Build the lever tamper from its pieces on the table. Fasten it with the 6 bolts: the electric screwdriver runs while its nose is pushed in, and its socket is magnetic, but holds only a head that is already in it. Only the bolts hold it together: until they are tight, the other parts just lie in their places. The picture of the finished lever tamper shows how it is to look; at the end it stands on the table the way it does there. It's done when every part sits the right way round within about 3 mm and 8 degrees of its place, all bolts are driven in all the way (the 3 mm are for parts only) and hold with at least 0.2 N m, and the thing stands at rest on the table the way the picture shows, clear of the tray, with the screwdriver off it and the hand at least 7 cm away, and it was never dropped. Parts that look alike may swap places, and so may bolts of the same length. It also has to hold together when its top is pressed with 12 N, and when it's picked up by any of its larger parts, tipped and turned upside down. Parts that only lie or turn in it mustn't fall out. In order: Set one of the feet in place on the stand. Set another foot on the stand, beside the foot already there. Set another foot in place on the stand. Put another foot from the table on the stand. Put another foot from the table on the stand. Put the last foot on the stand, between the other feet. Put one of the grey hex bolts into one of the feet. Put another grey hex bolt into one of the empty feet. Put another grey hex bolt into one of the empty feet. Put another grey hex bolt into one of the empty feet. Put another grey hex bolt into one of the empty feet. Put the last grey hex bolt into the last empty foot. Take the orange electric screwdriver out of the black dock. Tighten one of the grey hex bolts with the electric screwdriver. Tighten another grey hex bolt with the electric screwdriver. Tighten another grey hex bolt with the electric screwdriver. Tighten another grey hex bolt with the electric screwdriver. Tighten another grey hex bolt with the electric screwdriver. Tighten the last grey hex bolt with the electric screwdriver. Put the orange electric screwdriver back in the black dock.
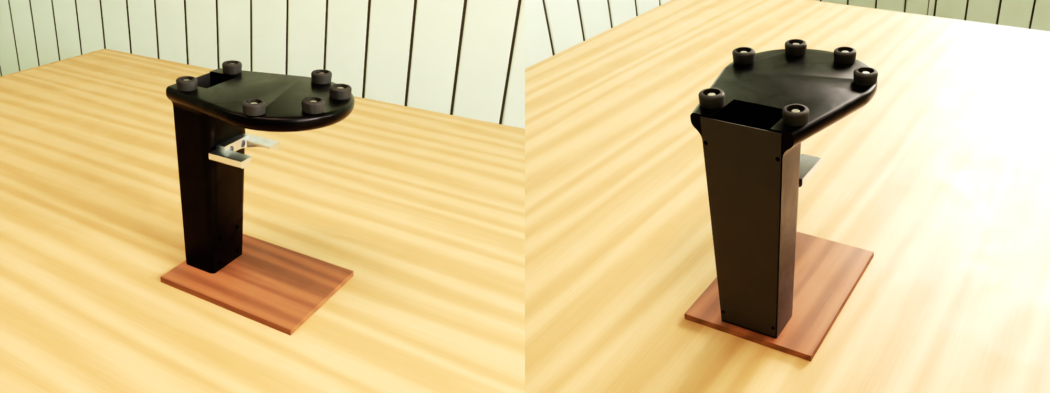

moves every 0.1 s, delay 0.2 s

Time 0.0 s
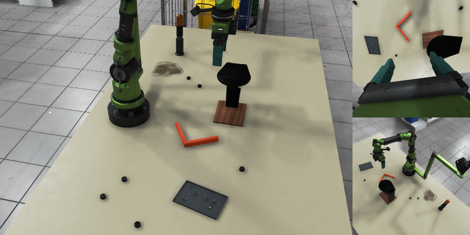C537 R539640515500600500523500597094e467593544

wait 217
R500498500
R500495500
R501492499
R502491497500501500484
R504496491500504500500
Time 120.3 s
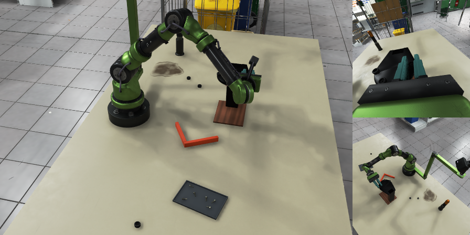C537 R570670540525522594597500475018e506615529

hold
R500501500
hold
hold
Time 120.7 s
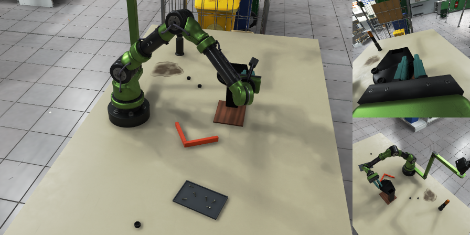C537 R570671541525522594597500475018e506615529

hold
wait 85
R500498500
R500496500
R499491501499500501500
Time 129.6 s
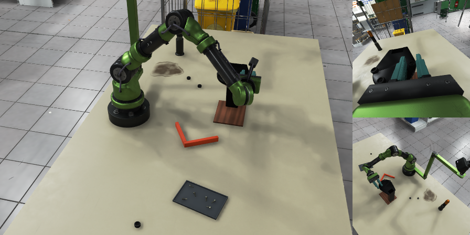C537 R570671541525522594597500475027e506615529

R497486504498500501500
R493483511494499502500
R487482519488498503505
R480482528485498504500
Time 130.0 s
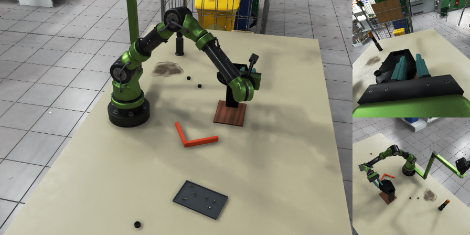C537 R569666542524525594597500475027e503611532

R474483534484498504504
R470489537483498504500
R469497537483498504506
R469504537484498504500
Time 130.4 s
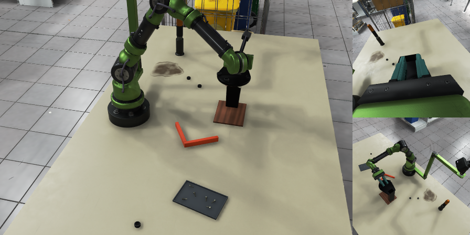C537 R559659555520547586597500477031e485599545

R469508537484498504504
R471515536483499504500
R474521535483499504500
R478527532482499505500
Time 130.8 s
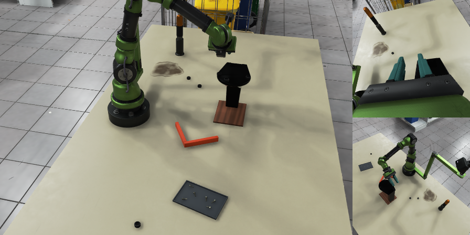C537 R545661571515568572598500480036e465593548

R483532529481500505500
R487537526481500504500
R490541523482500504500
R491545521482500504500
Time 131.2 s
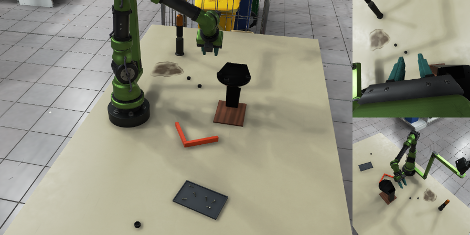C537 R536674584510586551598500481036e461592549

R492547521483501504500
R493545519484501503500
R494542516485501503500
R495540514487502503500
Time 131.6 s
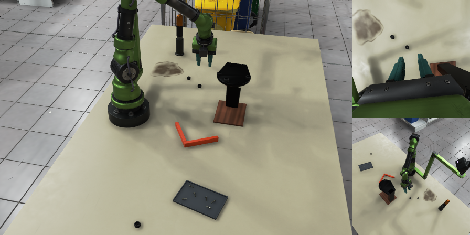C537 R532694594504596526598501481036e471594558

R496538512488502502500
R497532510490501502500
R497525509493501502500e517512518
R499517507496501501500
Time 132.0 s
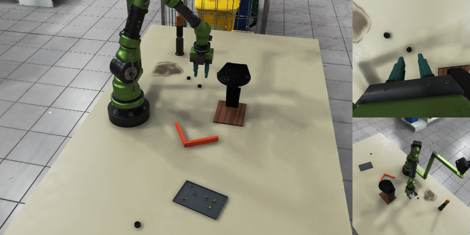C537 R530711599501600506598500479036e481600571

R500510504497500500500
R500505503e505503502
hold
hold
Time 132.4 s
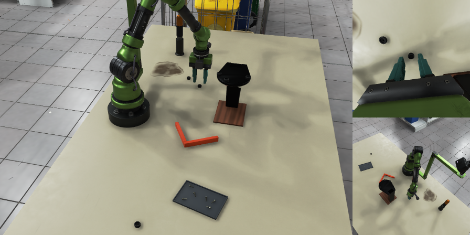C537 R530718602500600499598500479036e485603574

hold
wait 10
R500500500500501500503
R499501499
R499503499500500500497
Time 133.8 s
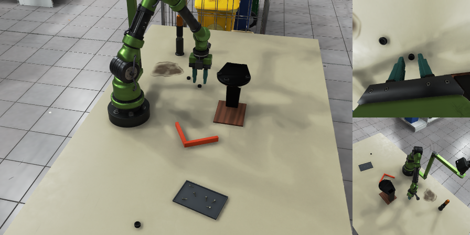C537 R530718602500600500598500478036e485603574

R499505500
R499508500500500500497
R500509500
R500509499
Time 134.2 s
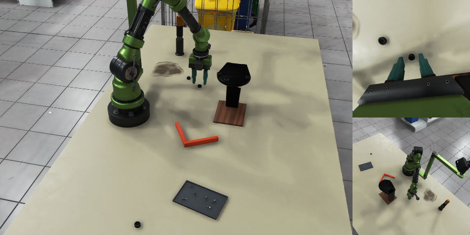C537 R529720602500600500598500478039e486604574

R501507500500500500497
R500505500
R500502500
R500501500
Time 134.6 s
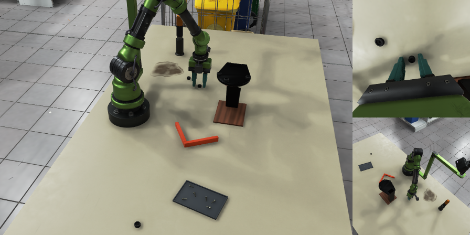C537 R529723602500600499598500478036e488605576

R501500500500500500497
hold
R500500500500500500497
hold
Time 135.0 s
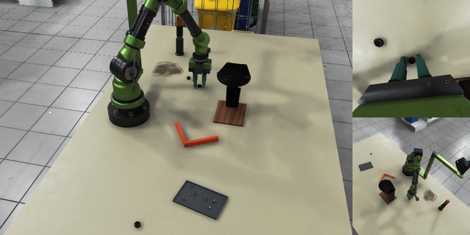C537 R529723602500600499598500478028e488605576

R500500500500500500497
hold
R500500500500500500497
hold
